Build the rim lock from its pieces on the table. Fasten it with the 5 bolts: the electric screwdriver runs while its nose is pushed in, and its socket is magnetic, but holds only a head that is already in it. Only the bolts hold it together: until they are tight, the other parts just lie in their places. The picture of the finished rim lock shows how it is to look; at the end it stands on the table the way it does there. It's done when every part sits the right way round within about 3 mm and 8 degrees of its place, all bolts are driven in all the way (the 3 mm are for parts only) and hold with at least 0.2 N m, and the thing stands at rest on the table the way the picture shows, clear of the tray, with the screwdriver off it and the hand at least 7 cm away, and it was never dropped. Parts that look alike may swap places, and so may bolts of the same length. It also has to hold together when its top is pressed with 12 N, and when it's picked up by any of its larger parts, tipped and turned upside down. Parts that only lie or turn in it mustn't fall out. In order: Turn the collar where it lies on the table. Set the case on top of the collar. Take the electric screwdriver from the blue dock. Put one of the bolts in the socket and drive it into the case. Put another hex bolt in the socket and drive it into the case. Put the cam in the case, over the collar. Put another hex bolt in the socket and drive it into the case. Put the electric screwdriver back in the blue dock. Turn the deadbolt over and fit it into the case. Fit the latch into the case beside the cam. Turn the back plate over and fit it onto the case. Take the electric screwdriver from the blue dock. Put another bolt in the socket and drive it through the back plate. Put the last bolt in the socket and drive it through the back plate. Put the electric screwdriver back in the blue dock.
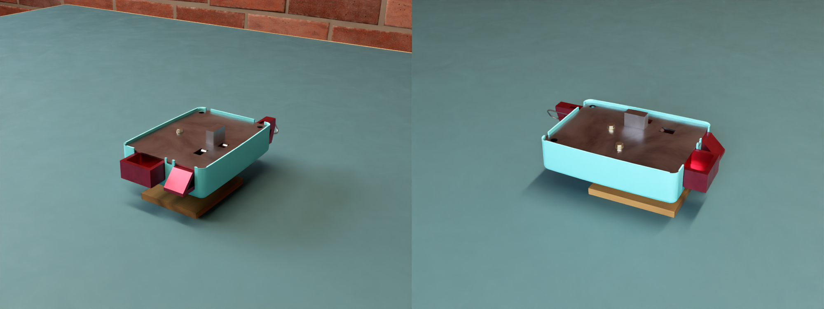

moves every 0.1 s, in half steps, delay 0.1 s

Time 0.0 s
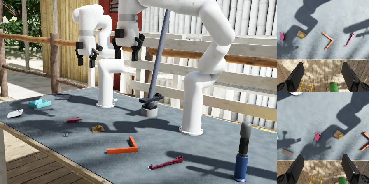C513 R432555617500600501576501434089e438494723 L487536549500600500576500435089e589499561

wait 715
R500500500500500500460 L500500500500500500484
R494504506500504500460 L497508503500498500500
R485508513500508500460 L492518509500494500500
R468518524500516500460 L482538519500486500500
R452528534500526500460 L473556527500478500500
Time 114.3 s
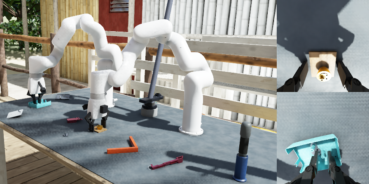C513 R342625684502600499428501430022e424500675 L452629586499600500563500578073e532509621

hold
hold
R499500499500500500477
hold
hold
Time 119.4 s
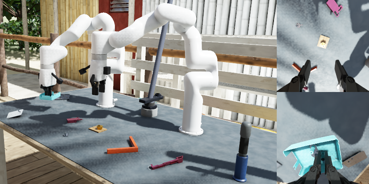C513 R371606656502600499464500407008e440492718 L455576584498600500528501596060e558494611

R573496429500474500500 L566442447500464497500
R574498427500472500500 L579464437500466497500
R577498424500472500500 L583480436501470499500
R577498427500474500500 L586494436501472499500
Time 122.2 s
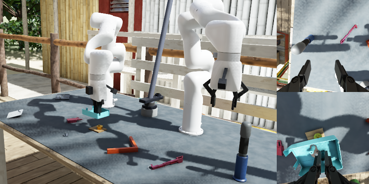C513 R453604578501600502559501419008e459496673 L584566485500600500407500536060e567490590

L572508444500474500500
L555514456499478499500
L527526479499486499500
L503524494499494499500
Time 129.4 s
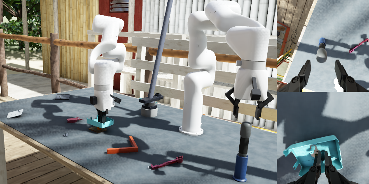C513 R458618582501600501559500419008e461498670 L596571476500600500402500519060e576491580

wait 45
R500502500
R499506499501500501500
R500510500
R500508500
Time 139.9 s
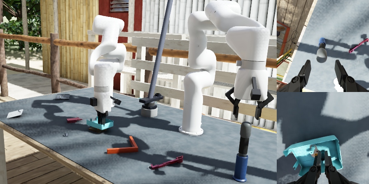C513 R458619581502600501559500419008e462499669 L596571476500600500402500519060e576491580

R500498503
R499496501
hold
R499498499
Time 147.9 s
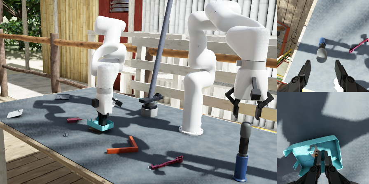C513 R458621581496600505558507419008e464500667 L596571476500600500402500519060e576491580

R496500504
R496500504497500497500
R497500503496500496500
R499500501496500493500
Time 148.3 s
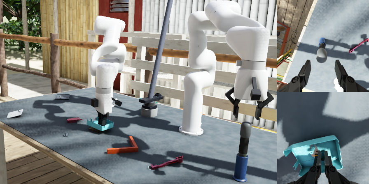C513 R458621582497600504559504419008e463500668 L596571476500600500402500519060e576491580

R499500501497500494500
R499500501
R499500501500500500514
R499500501500500500507
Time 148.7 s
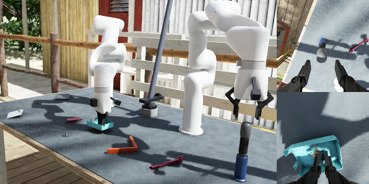C513 R458620582501600501559500419008e462499668 L596571476500600500402500519060e576491580

hold
hold
hold
R501500499
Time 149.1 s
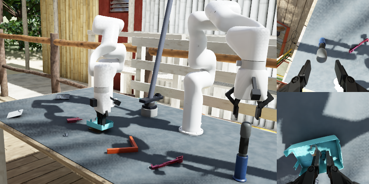C513 R457621582501600501559500419015e461499668 L595571476500600500402500519060e576491580

hold
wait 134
L500506500
L501514499
L503530500
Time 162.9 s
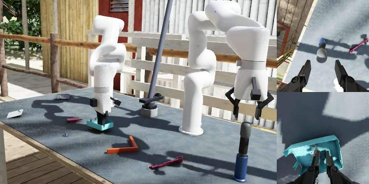C513 R457621582501600501559500419015e462499668 L596572476500600500402500519060e576491580

L501544499
L500552500
L501548499
L503540500
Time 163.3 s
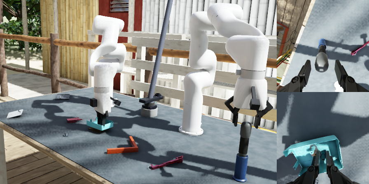C513 R457621582501600501559500419015e462499668 L596581476500600500402500519060e578492577

L499530501
L499516501
hold
hold
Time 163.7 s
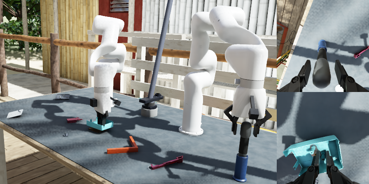C513 R457621582501600501559500419015e462499668 L596587476500600500402500519060e579492576

L499498499500500500460
L500500500500500500460
L500500500500500500460
L500500500500500500460
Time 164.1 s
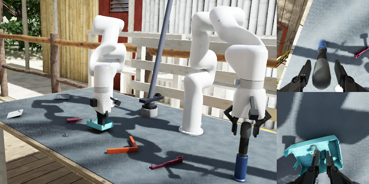C513 R457621582501600501559500419015e462499668 L596587476500600500402500519055e579492576

L501500499500500500460
L500500500500500500463
hold
hold
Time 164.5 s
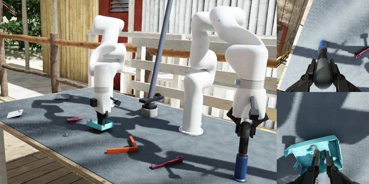C513 R457621582501600501559500419015e462499668 L596587476500600500402500519035e579492576

hold
hold
hold
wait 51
R500494500 L500496500
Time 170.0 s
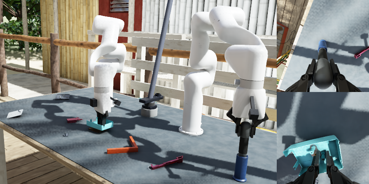C513 R457621582501600501559500419015e462499668 L596587476501600500402501519035e579492576

R500482500 L500482500
R501464499 L499460499
R500444500500502500500 L499434496
R489442511500512500495 L501422499
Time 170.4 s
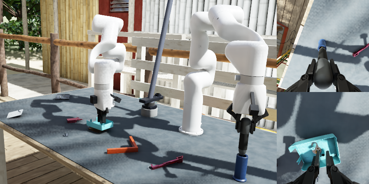C513 R458615582501600501559500419015e460498671 L596582476500600500402500519035e578492577

R468464538500534497500 L503414500
R450490565501552496500 L497418503500502500500
R437498573501560496500 L490424507500504500500
R436496571501560496500 L473444519500508503500
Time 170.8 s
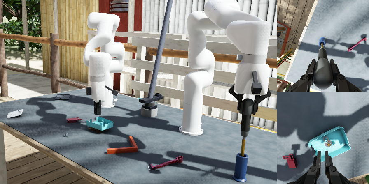C513 R450608592503600500534499406010e454493681 L595564476500600500402500520035e575491581

R436500577501562496500 L445468536500516506500e469496537
R440500575501560496500 L425492550501524507500
R437500578501562496500 L417502559503526508500
R437498578501562496500e461502580 L414498562501526510500
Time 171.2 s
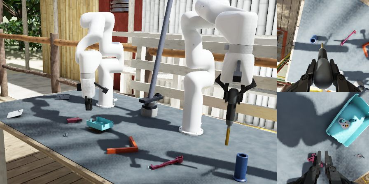C513 R436608608506600498487499401010e445490696 L583559485496600501406496533035e568490589

R441498577504560496500 L413498563501528510500
R438498577504560496500 L417498561501528510500e469510557
R437498575504560496500 L418500563503526508500
R437500575504562496500 L417500564503526508500e482514555
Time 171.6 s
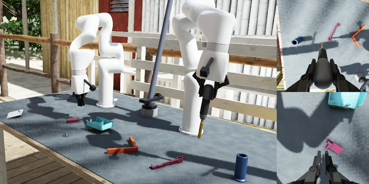C513 R422608626509600496444502417010e438492714 L564560499489599503415489552035e559492602

R437502575504560496500 L413498563501528510500
R438504577506560494500 L414498561501526510500
R441500577506560494500 L417498561503526508500e498514545
R444500580506560494500 L417500564503526508500
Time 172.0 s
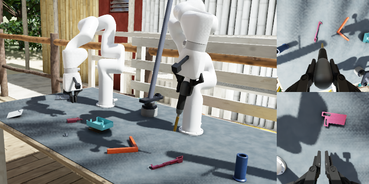C513 R409608643511599494413507452010e442495727 L544560512484598507429484568035e555496614

R448500581506560494500 L414502564501526510500
R451500587507562493500 L409502564500528511500e510516541
R455498588507560493500 L413500563500528511500
R457498587508560494500 L414498561499526513500e517514534
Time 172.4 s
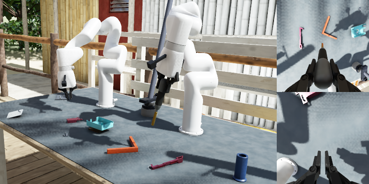C513 R398608661513599493401513497010e451497735 L525560527478597511446479581035e555499624

R460500587508560494500 L414500561499524513500
R461500588508560494500 L417502561499524513500
R463498592508560491500e527498490 L414500562496526513500e521510524
R464498591508558491500 L417498561496526513500
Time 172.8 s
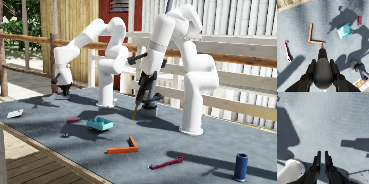C513 R390608680515599491411517542010e460498735 L506561540472595514465476590035e558503632

R463498592510560493500 L416498563496526513500
R465500592510560493500 L416498563496526513500e520504511
R465498592510560493500 L420498561496524513500
R464498596511560491500 L417496564496524516500
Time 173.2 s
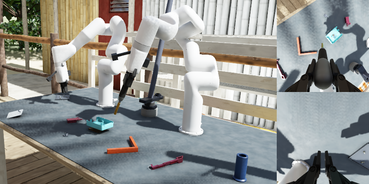C513 R382608701516598490440518578010e462497730 L488561554467593517485477596035e563504635

R465500592511558491500 L416496560494524514500e513496496
R464500591511558491500 L414498559496526513500
R463500595511562491500 L410502563497526514500
R468508587508560491500 L416502560494524514500
